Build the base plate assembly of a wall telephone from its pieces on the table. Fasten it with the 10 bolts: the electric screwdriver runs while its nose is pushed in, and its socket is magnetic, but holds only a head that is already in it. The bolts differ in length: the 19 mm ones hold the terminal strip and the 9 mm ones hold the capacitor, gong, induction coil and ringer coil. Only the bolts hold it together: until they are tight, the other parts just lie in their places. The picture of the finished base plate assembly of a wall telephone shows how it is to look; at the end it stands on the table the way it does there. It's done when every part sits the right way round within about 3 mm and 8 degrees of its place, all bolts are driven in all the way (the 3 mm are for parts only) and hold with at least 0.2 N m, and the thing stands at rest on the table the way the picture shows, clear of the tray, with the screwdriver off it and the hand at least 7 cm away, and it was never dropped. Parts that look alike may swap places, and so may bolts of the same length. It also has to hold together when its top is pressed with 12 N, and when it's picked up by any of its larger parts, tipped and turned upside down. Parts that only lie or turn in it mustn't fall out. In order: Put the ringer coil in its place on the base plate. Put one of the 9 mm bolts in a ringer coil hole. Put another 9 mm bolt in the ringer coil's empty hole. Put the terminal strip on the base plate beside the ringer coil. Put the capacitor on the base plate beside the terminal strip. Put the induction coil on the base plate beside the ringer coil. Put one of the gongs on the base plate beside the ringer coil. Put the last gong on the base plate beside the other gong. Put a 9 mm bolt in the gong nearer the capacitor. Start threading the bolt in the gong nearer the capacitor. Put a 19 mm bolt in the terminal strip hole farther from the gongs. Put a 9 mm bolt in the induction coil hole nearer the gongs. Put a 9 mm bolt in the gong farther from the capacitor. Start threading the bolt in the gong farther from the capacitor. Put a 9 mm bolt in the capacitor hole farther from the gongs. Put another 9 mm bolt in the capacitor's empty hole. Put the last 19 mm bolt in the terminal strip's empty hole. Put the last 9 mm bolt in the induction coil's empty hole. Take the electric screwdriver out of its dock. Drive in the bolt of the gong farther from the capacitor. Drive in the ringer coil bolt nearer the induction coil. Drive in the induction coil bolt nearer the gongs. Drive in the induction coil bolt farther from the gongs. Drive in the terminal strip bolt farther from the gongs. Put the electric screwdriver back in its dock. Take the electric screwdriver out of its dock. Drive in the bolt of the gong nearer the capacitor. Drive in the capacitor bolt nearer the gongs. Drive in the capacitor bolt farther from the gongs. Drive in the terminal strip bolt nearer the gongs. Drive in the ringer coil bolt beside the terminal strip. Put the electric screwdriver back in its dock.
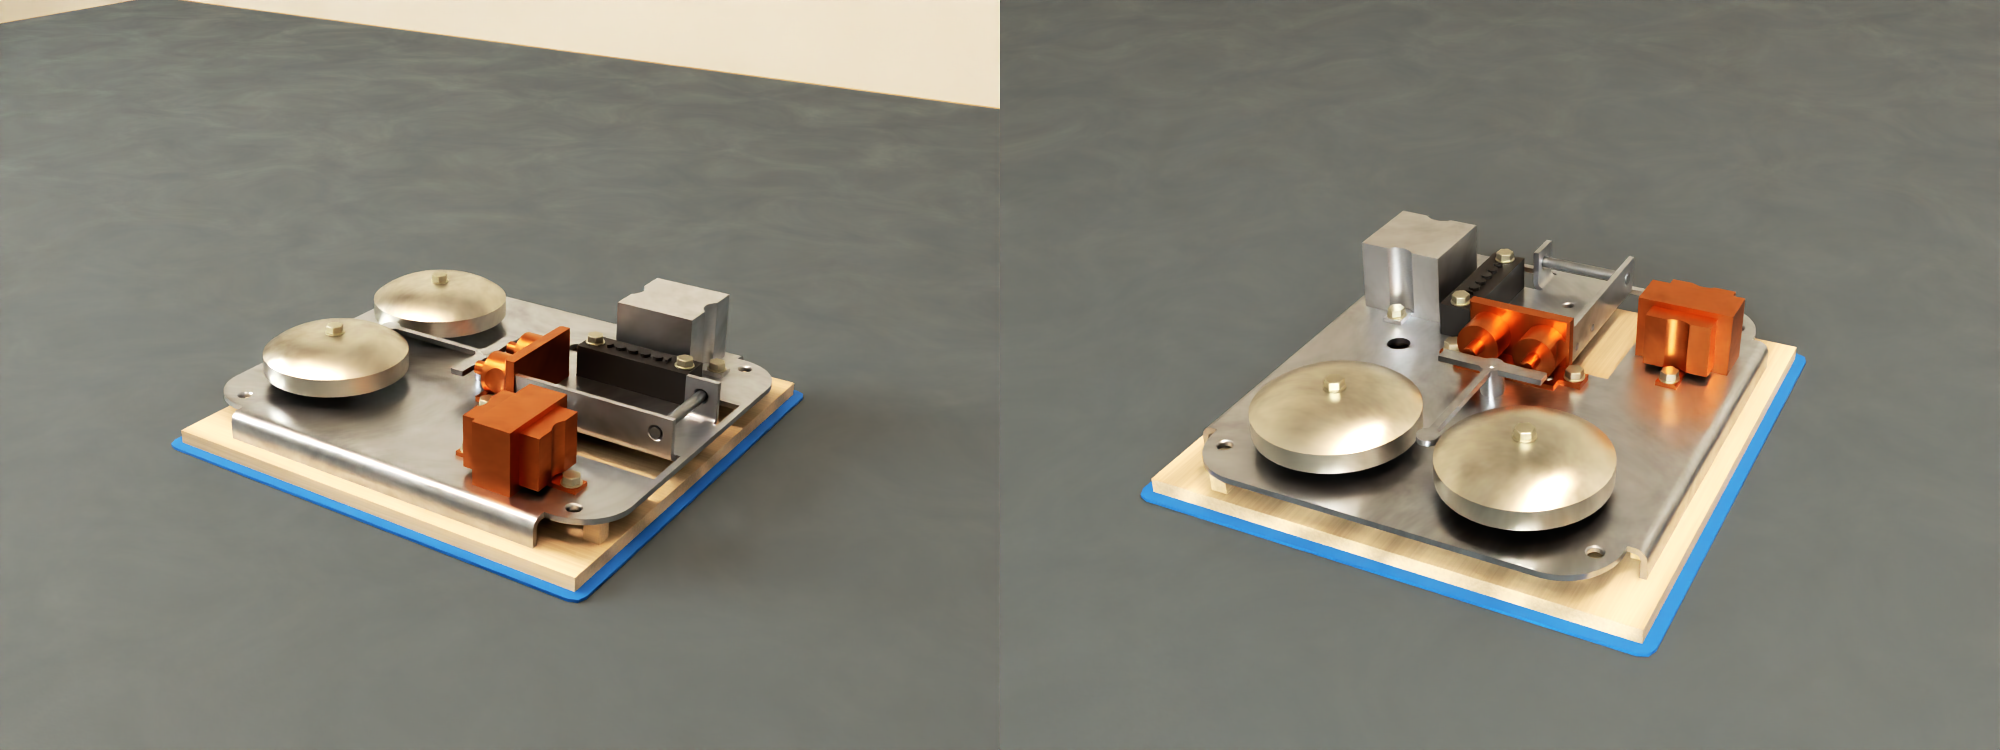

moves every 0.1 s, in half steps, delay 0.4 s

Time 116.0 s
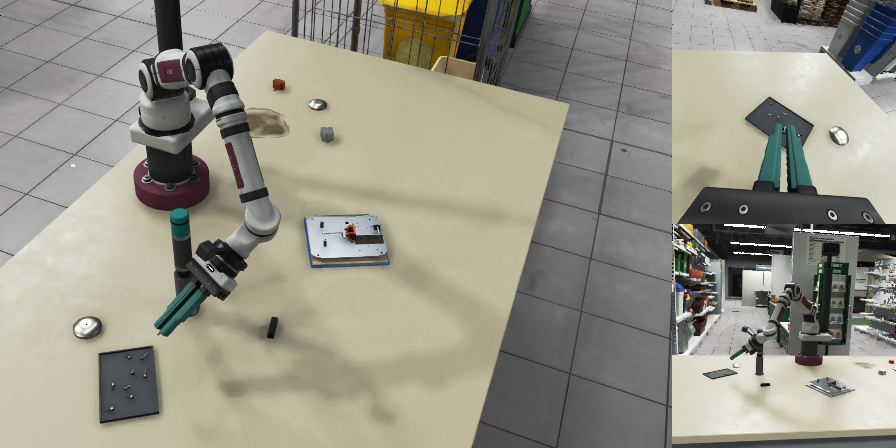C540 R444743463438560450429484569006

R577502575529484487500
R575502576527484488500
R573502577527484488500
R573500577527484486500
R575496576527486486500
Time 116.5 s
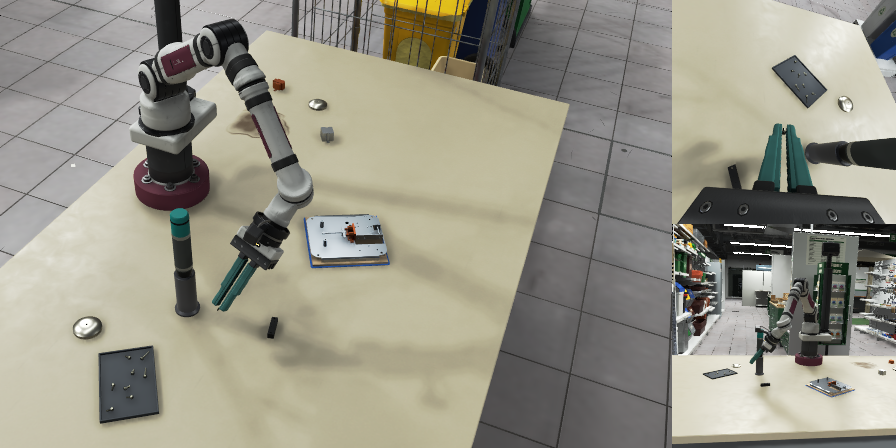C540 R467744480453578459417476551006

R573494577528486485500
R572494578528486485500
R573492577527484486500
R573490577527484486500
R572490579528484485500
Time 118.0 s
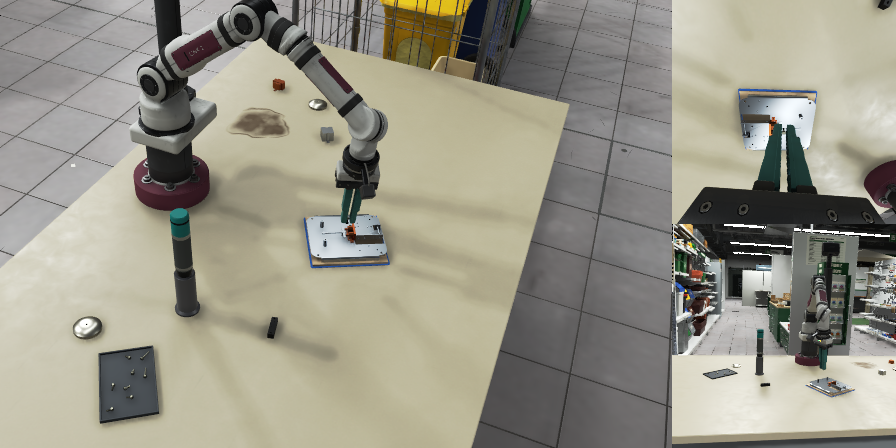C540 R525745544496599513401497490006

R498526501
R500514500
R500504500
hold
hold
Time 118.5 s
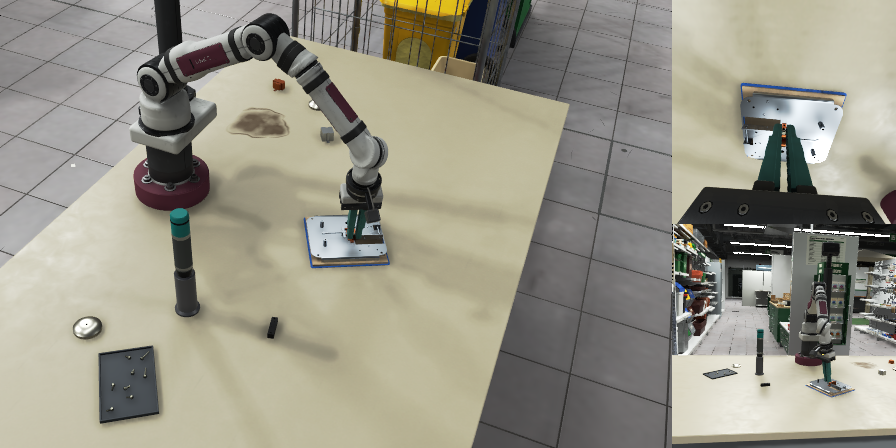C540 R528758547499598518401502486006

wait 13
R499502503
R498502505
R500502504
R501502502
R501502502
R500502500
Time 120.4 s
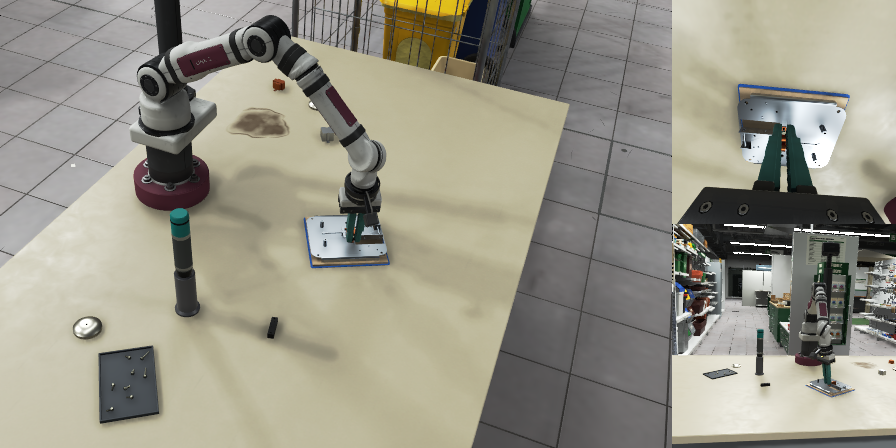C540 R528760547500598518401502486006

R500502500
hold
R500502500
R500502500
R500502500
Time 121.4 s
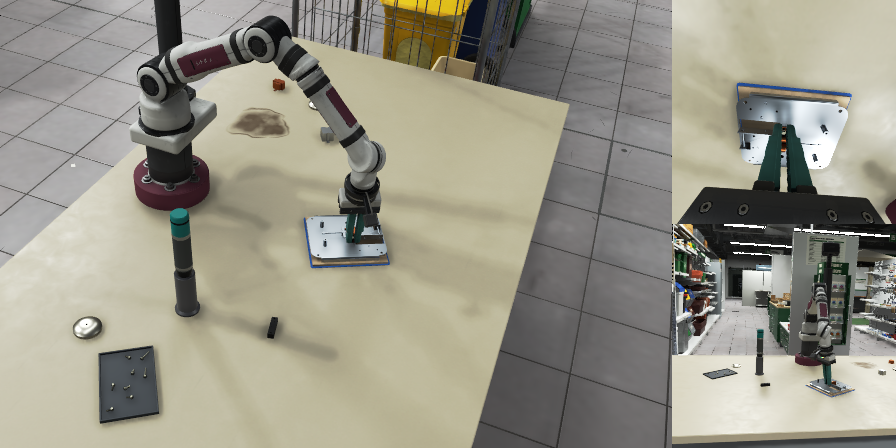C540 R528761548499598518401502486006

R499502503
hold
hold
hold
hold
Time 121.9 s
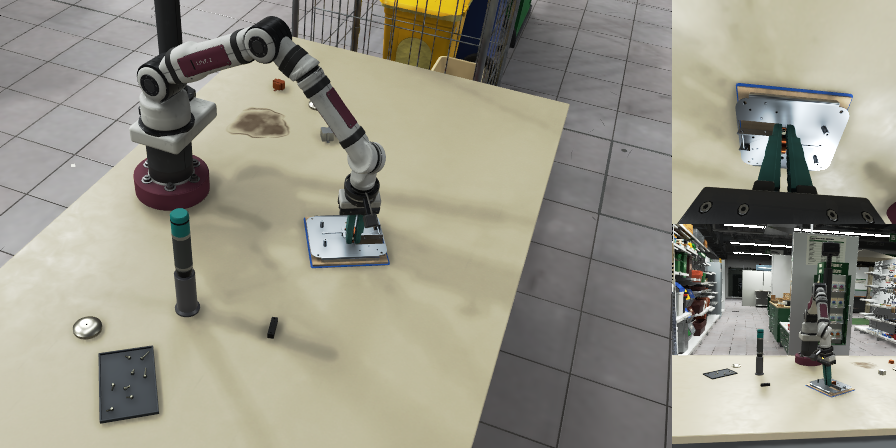C540 R528762548500599517401502486006

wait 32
R501502502501500502514
R501502502501500502505
R499500503502500499500
R498500501
R497500499
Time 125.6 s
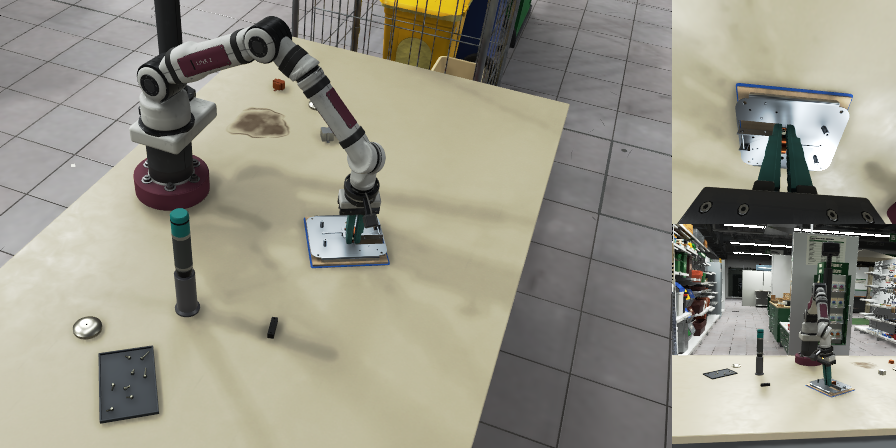C540 R528762548500598517401502487006

R499488498
R498472496
R497452493
R494438487498500501500
R483432466496504502500
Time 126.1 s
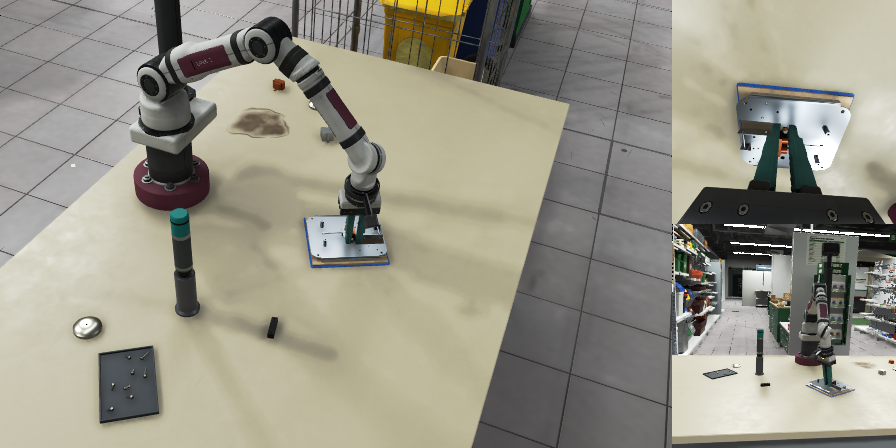C540 R528762548500598518401502487012

R465436441495508502511
R454454422493508503500
R450472411490508502500
R444486409488510503500
R438492409486510504500
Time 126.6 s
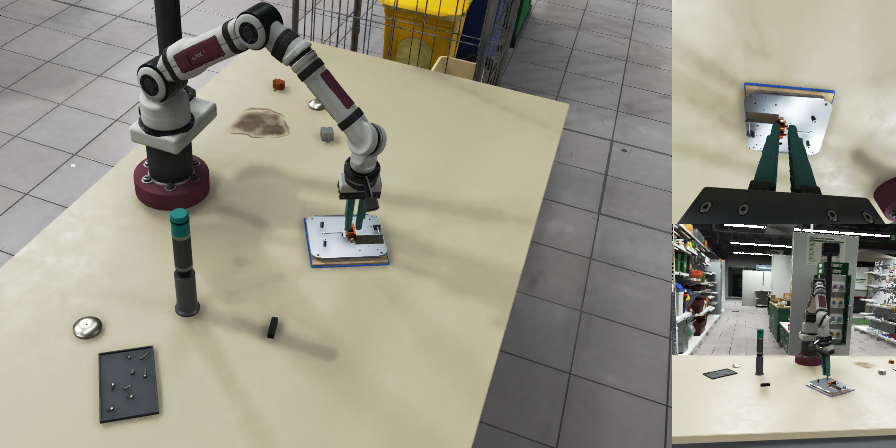C540 R527750545500599517401502487011

R438500409486510504500
R439506411487512501500
R440512413487512499500
R439516416485510500500
R439528418486510502500
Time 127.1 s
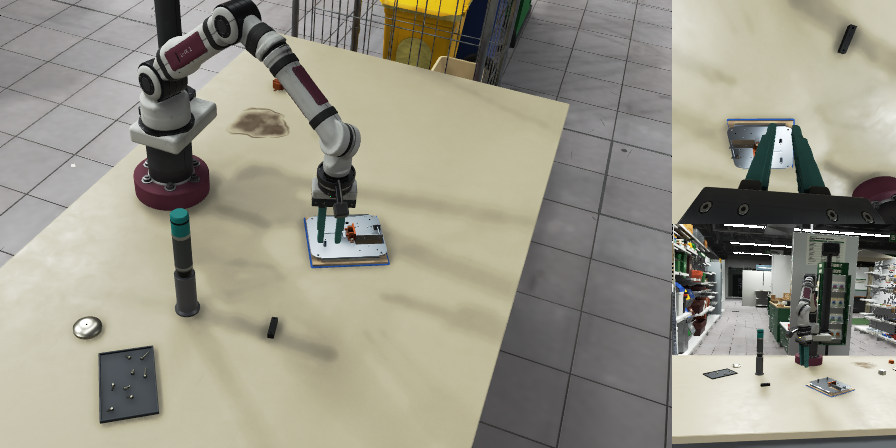C540 R512741521500600508400500497022

R442540423486510502500
R456554441487508501500
R474564461491506500500
R488562479
R496554491
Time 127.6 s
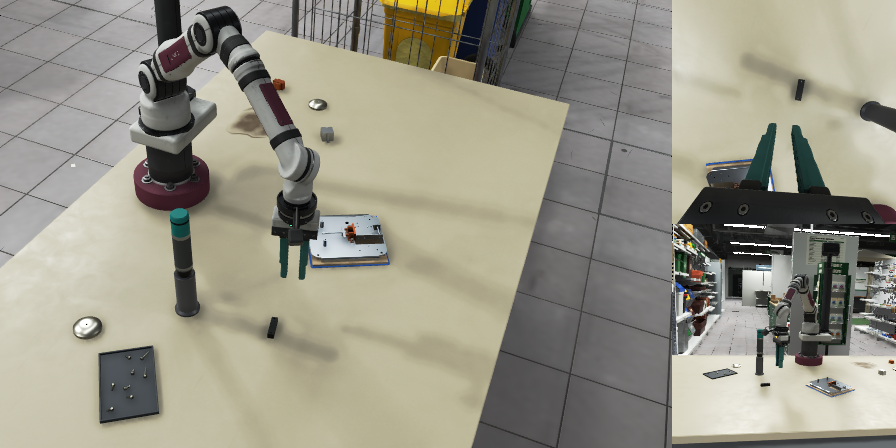C540 R495745497500600497400500507022

R498542495
R498526496
R500512500
R500504500
hold
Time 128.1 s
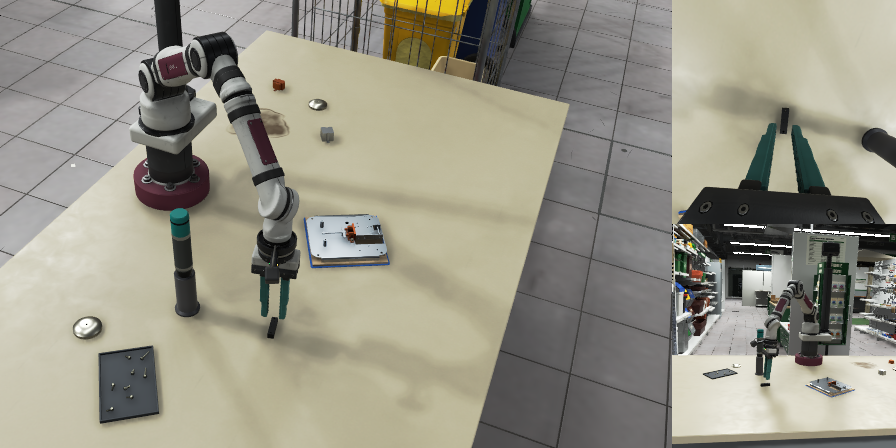C540 R489760488500600491401501512022

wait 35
R500502500
R500510500
R500514500
R500510500
R501506497
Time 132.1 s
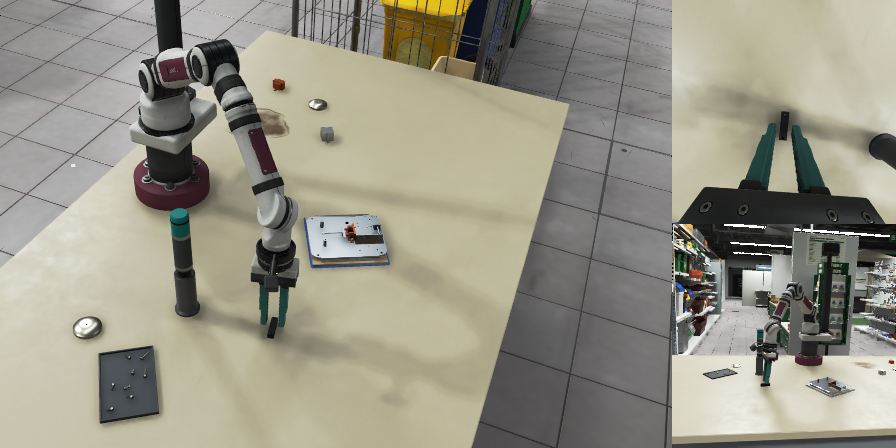C540 R489763487500600491401501512022

R499506498
hold
hold
R500500500500500500478
hold
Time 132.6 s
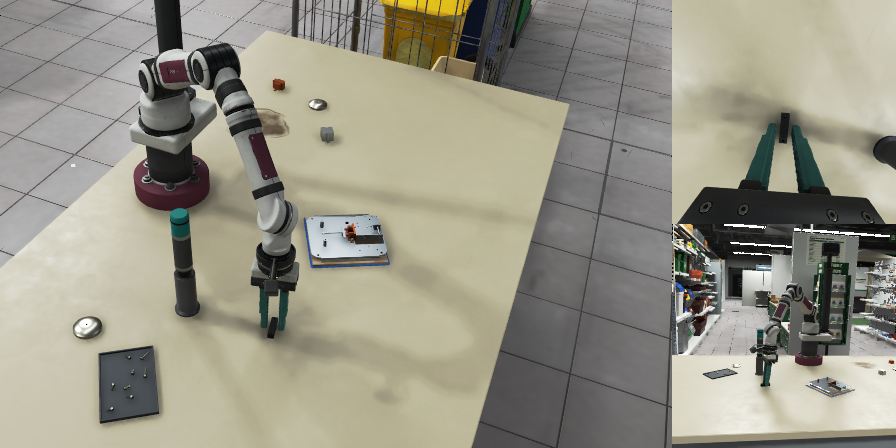C540 R489766487500600491401501512022

hold
hold
hold
hold
hold
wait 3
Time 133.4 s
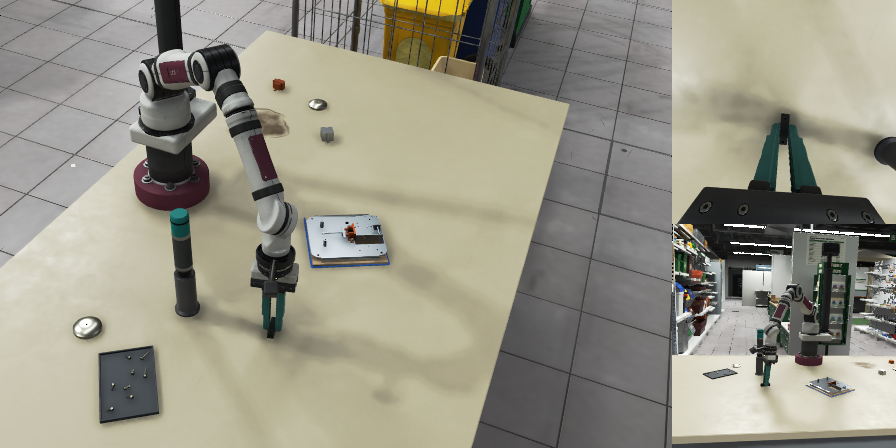C540 R489766487500600491401501512011

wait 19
R500498500
R500486500
R500470500
R503450501
R505434507500502500500
R513424520502514499500
R523422536504526500500
R532440552507534501500
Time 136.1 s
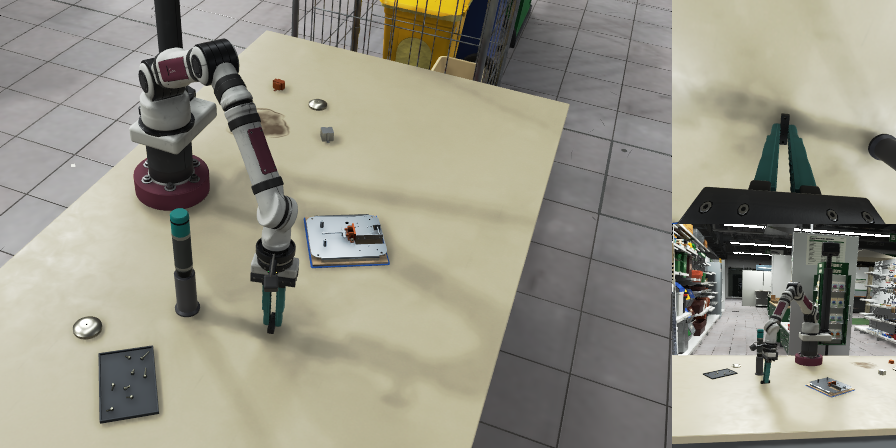C540 R489762487500600490401501512011

R540462561507536501500
R548476568505536502500
R554484577503538503500
R554492583502538504500
R552500588502538504500
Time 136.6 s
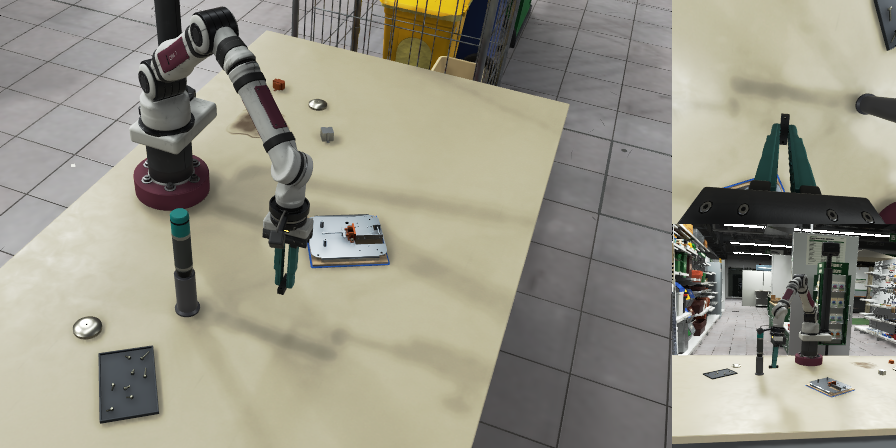C540 R495743496498600492405501532011

R552502587499538503500
R554498583498538501500
R555494585498538501500
R554492588498538501500
R555490589499538498500
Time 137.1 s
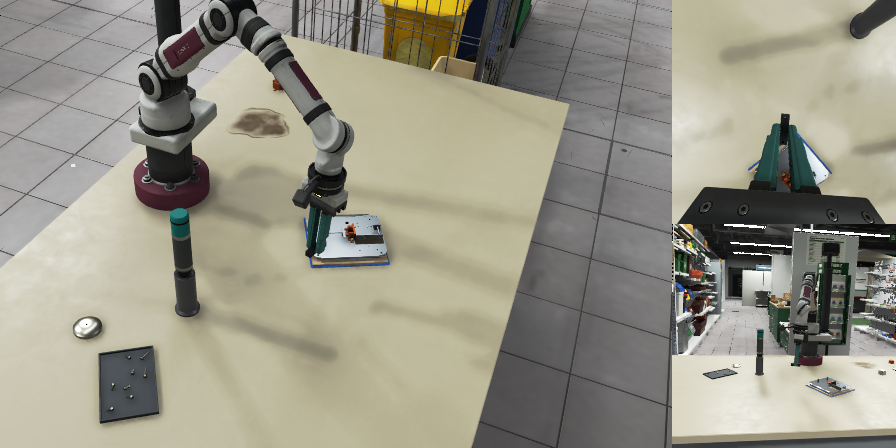C540 R508740518493600494422498563011

R553492586498538496500
R548502584499538498500
R544514579499536498500
R539530568501536497500
R534546557503536497500
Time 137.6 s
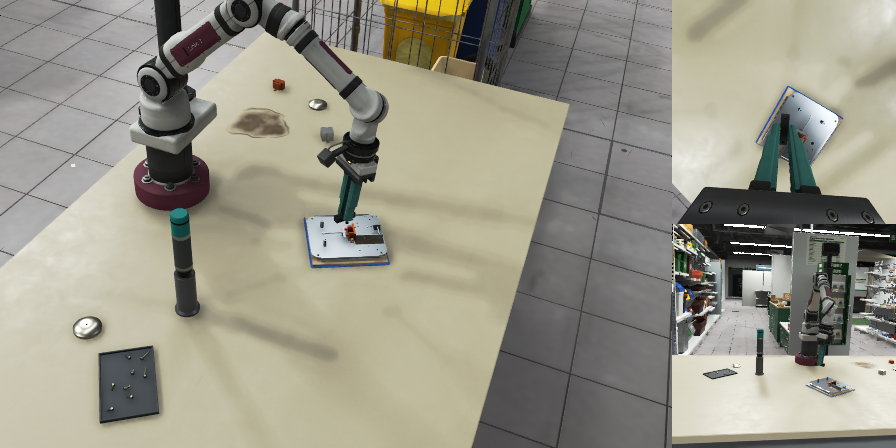C540 R523738541490599494449500586011

R525562541503528497500
R516570526501518497500
R507566510
R501554502
R497538497
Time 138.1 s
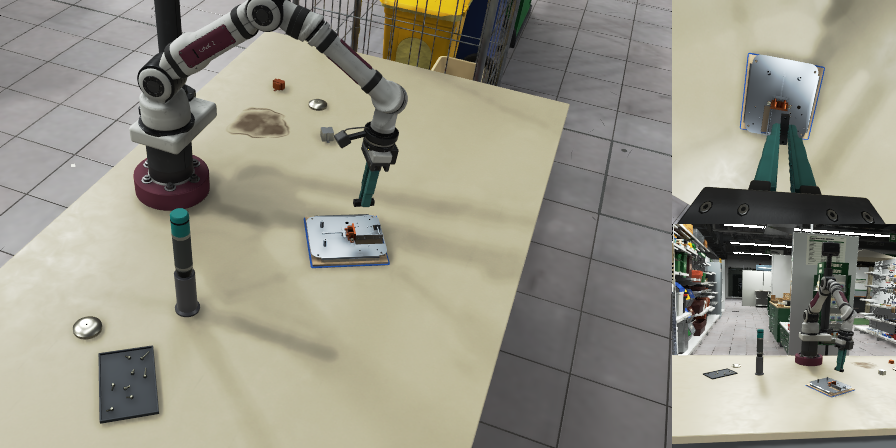C540 R533746559489599497481501598011

R498526496
R499514498
hold
hold
hold
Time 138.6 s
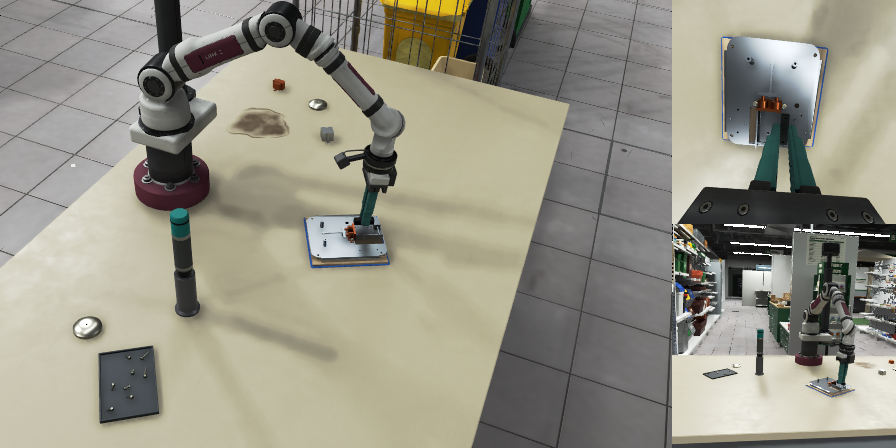C540 R534760561490599498486501599011

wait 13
R501502502
R502504504
hold
R499502503
R499502503
R501502502
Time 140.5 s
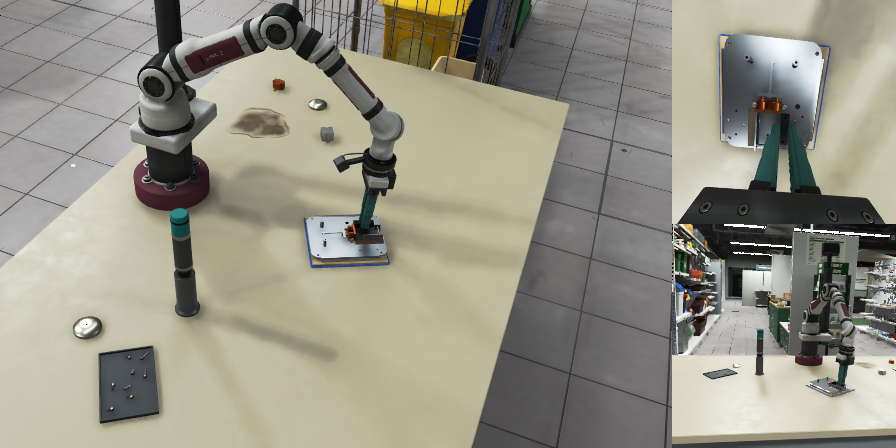C540 R534761561490599497486501599011

R500502500
hold
hold
hold
hold
hold
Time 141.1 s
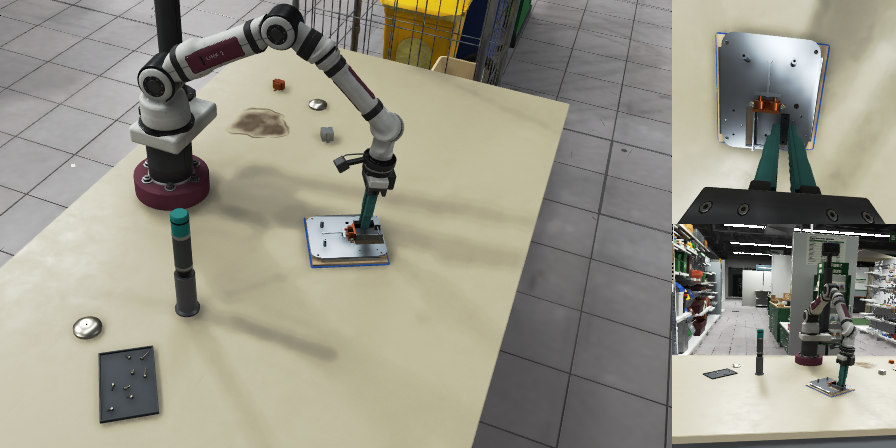C540 R534762562490599497486501599011

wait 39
R500500500500500500514
R500500500500500500507
hold
hold
R500496500
R503482501
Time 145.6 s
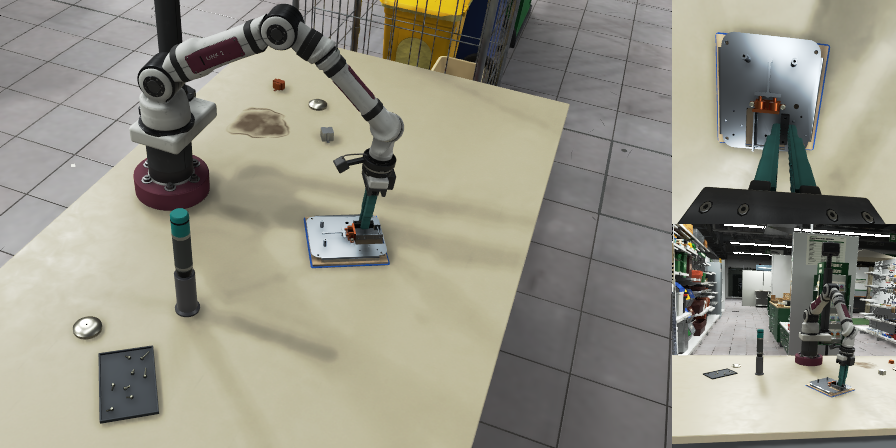C540 R534762562490599497486501599011

R503464501
R503448501
R503436507
R503430527500500500500
R500430548500500500522
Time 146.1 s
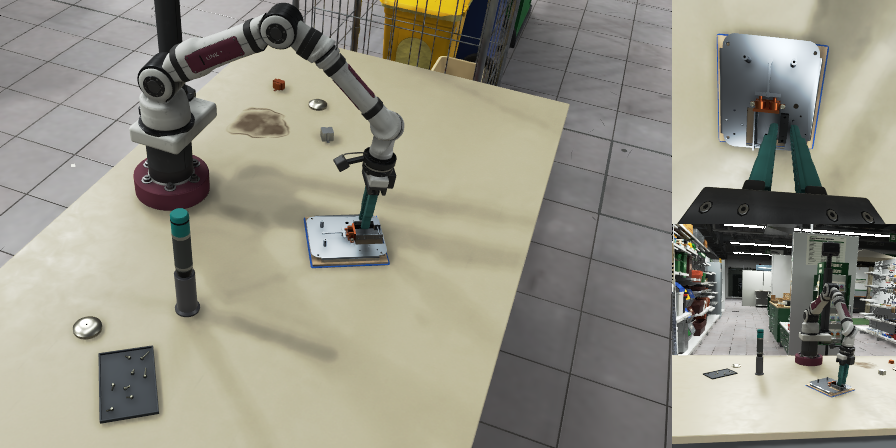C540 R534760562490599497486501599018

R494442570
R489460588
R487476598
R481488600
R477496600
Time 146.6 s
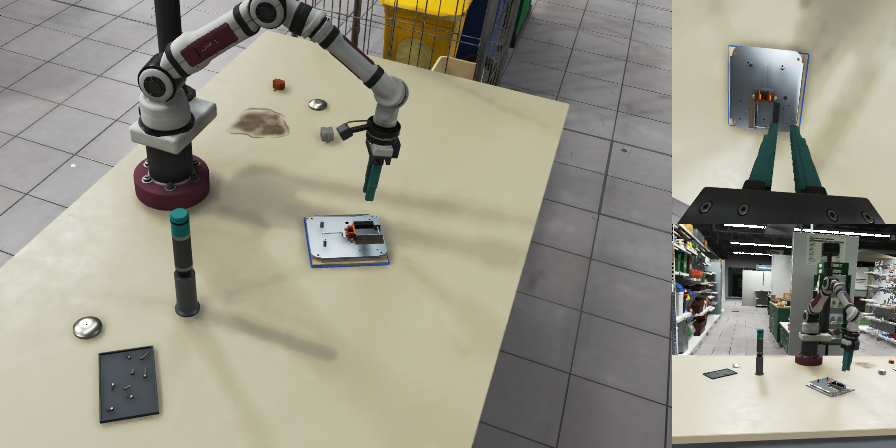C540 R535743567491600497486502599019

R473500602
R470504605
R469506608502500499500
R469508608501498497500
R472508604503498497500
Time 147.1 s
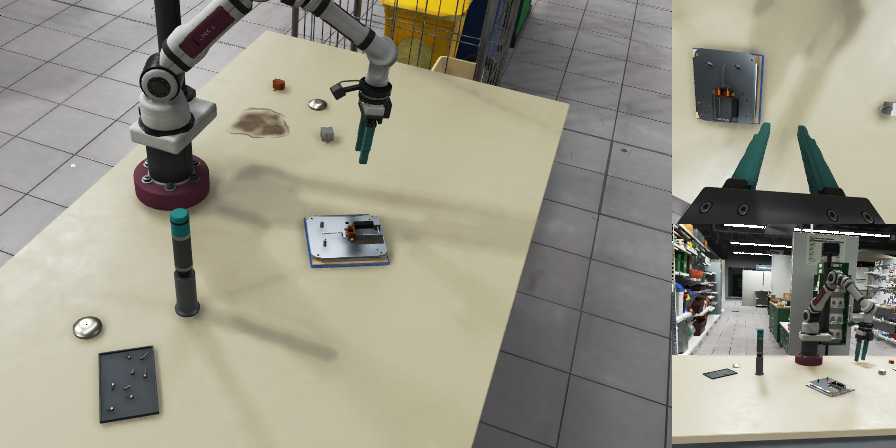C540 R531737593491600496486502599040

R473510602503498497500
R473514602503498497500
R474520599505498496500
R474526595505496496500
R476538589504496494500
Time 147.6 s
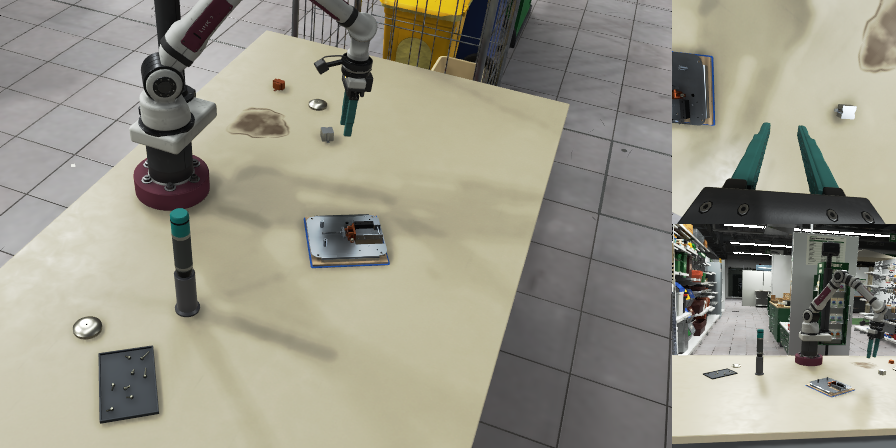C540 R523738622493600496485503599040

R480552574505496496500
R487564550505498498500
R494570527
R498564510504500498500
R501552502
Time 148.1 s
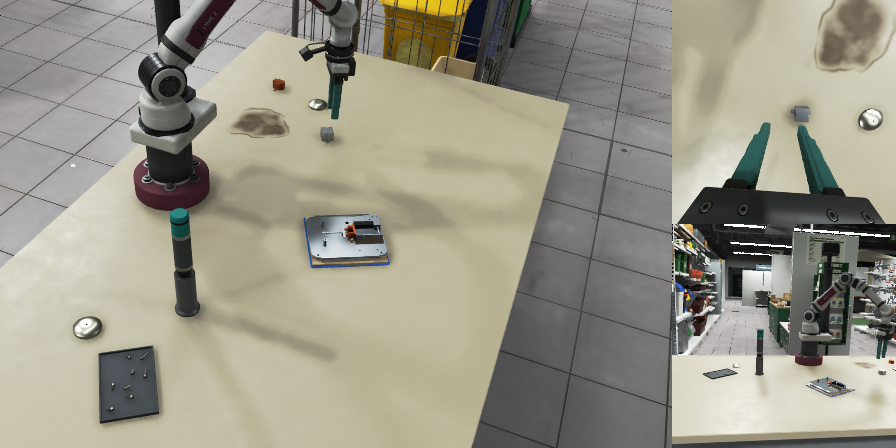C540 R516744648498600496482503598040

R500538500
R500524500
R500512500
hold
hold
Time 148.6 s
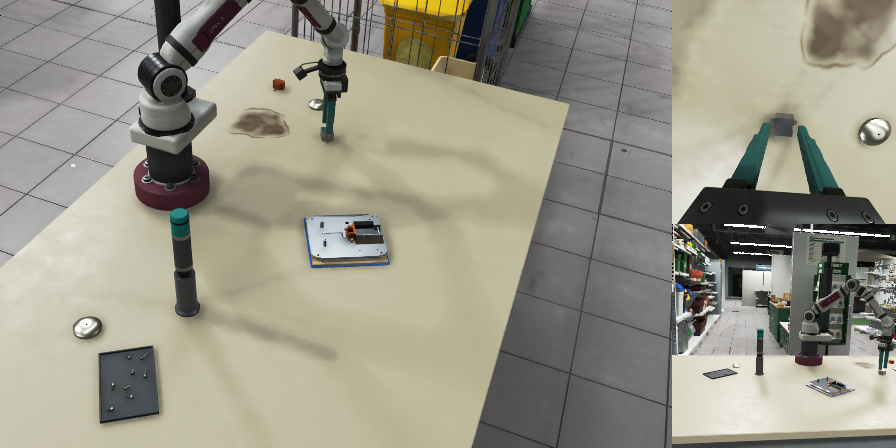C540 R514761654499600498481501598040

hold
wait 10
R500504500
R500510500
R500512500
R500510500
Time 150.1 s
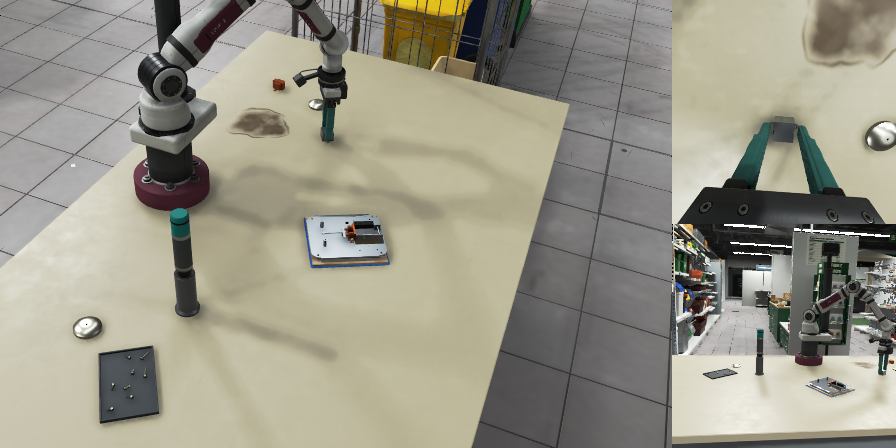C540 R514764654499600499481501598040

hold
R500502500
R500502500500500500460
hold
hold
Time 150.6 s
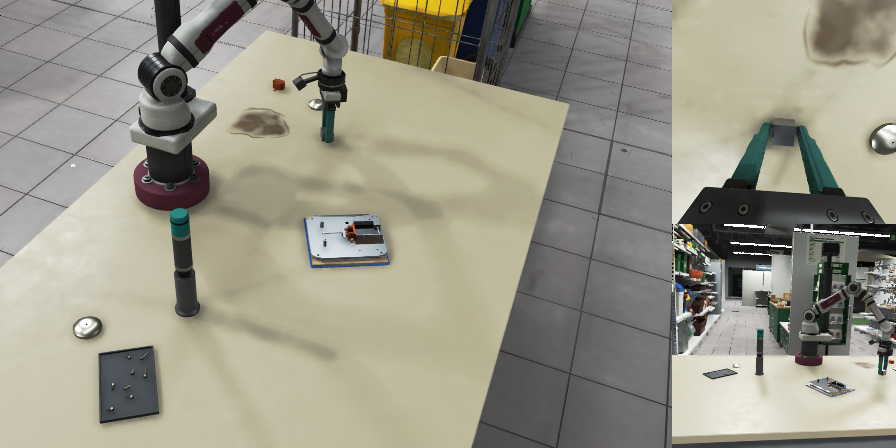C540 R514766654499600499481501598040

hold
hold
hold
hold
hold
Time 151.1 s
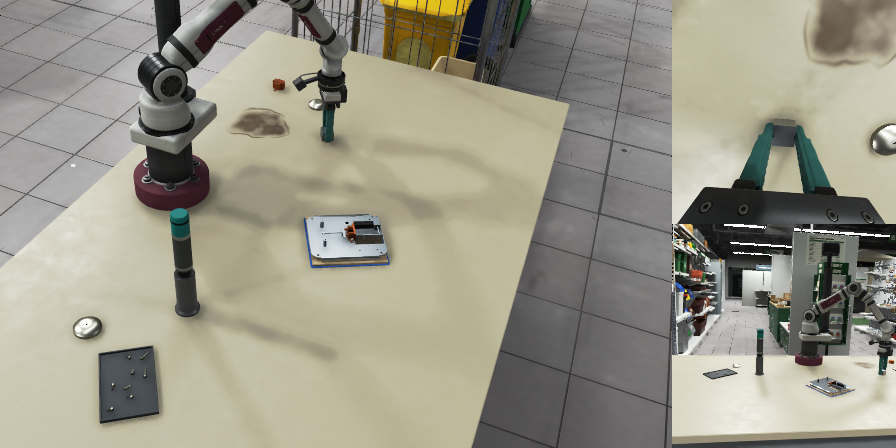C540 R514767654499600499481501598030

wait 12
R500492500
R500476500
R500458500
R500444500
R503434492498508501500
R507430475499522503500
R513438459500530504500
R516454447498534505500
R516468438497538503500
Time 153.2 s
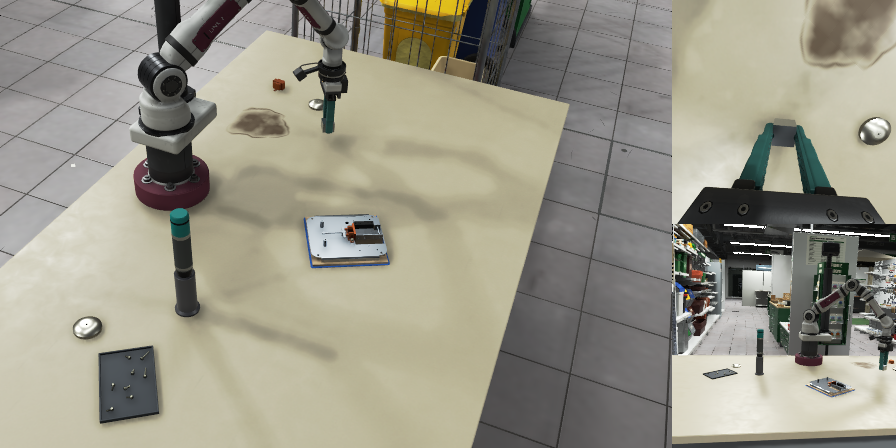C540 R514758655499600499481501598030

R520480432497538503500
R521488425497538503500
R519494419496538502500
R516496418496538500500
R514500419496538500500
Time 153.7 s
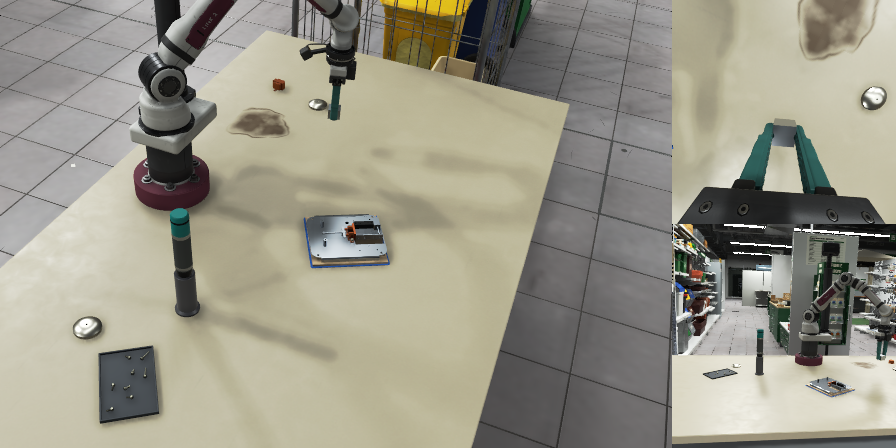C540 R517743643497600500509501600030

R514500419496538502500
R516498418496538500500
R516494418496538500500
R519492419496538500500
R520492421495538498500
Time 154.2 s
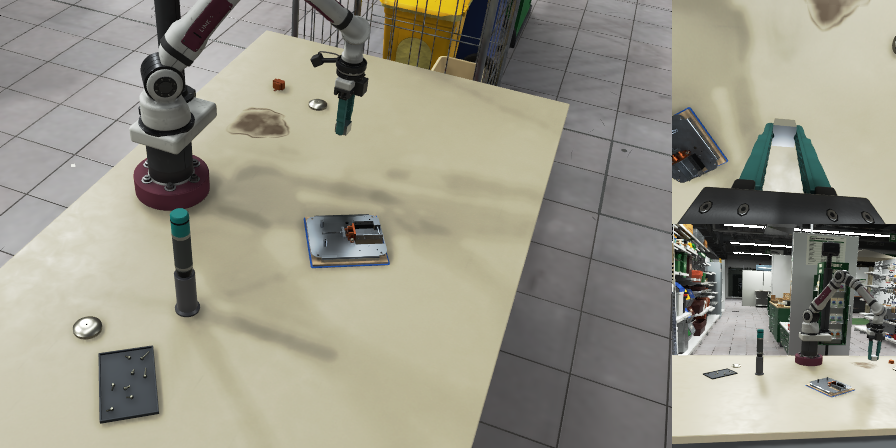C540 R522741622495600500543503590030

R519494419497538497500
R518496418497538497500
R516498418497536497500
R514502424497536497500
R514508428497538497500
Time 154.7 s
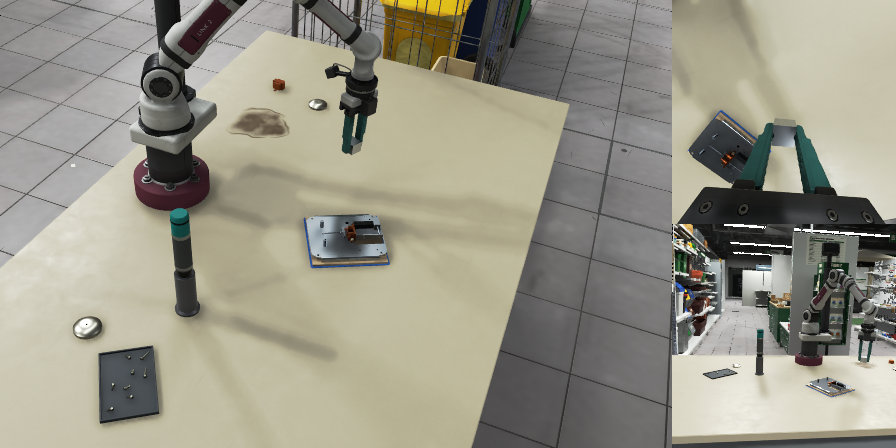C540 R527739600495600499572504569030

R510518434498538496500
R508532444500538496500
R508546455501532497500
R508562468501524497500
R504568481499516498500
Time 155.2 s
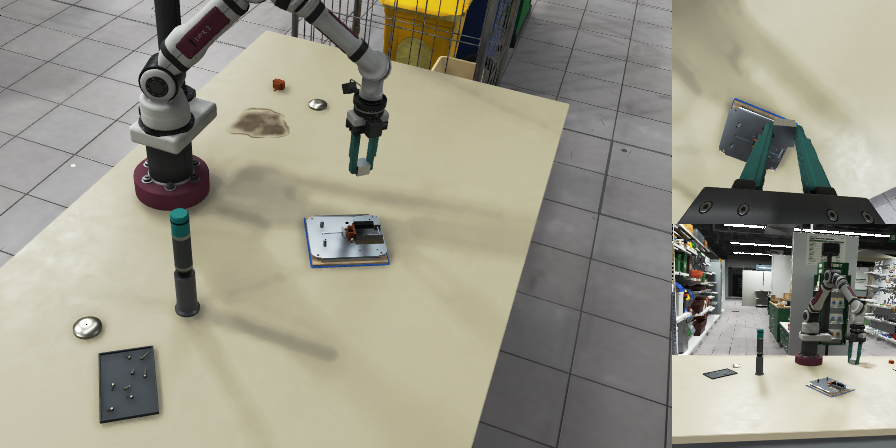C540 R531739579496600499592504539030

R500564491
R499552498
R498534501
R498520501
R500508500
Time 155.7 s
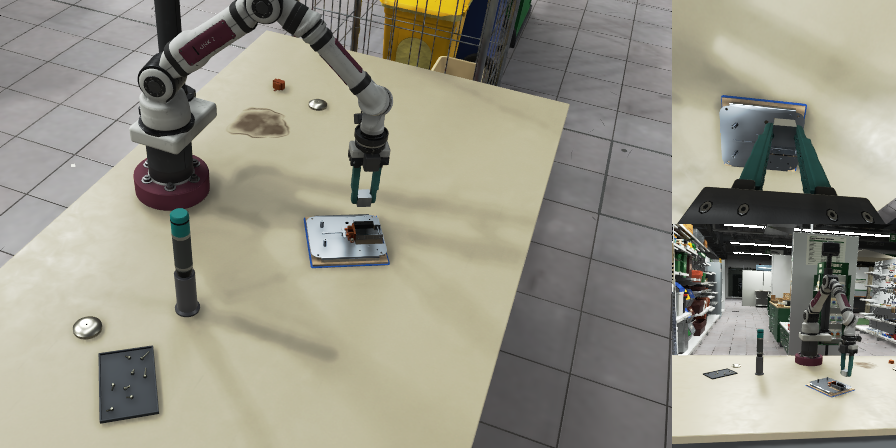C540 R533753568498600501599502514030

hold
hold
hold
hold
hold
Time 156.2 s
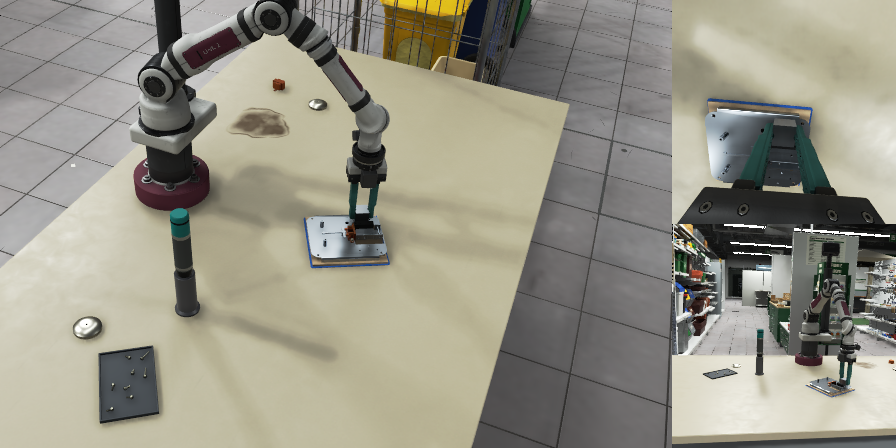C540 R532761568499600501599501514030

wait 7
R503502501
R503504501
R502504499
R502504499
R502504499
R503504501
hold
hold
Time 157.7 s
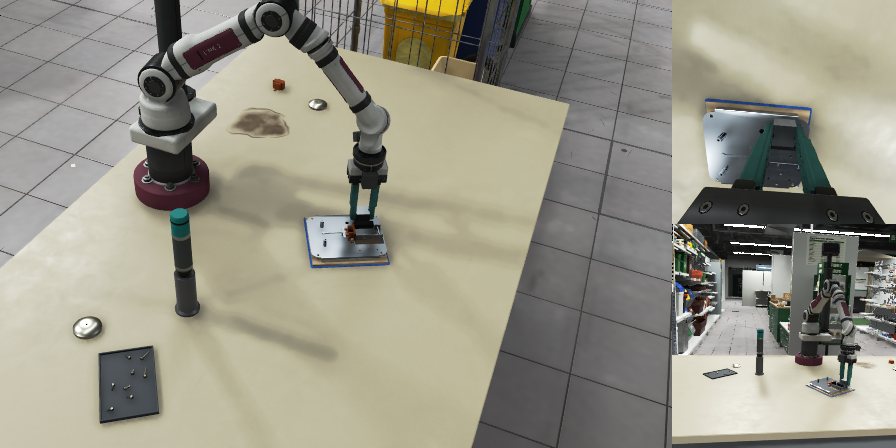C540 R533762568498600501599501514030

hold
hold
hold
hold
hold
hold
hold
hold
hold
hold
hold
hold
hold
hold
hold
R501502502
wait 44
